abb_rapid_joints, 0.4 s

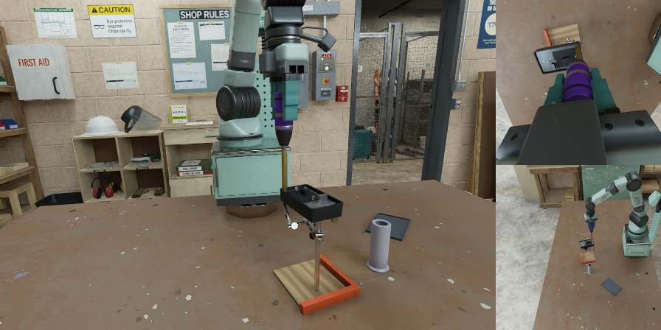R joints -32 12 -25 113 6 57 79, 388 43 361, -1 0 -100, -96 -27 1, 36. Camera 917 -73 391, -97 7 -24, 8 100 -4
MoveAbsJ [-32.3,11.7,-24.6,112.9,5.8,56.7,79.0], vmax, fine, tool0;
g_MoveTo 36.4;

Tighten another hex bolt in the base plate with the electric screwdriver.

MoveAbsJ [-32.4,11.2,-24.6,112.3,5.5,57.8,79.3], vmax, fine, tool0;
g_MoveTo 26.4;
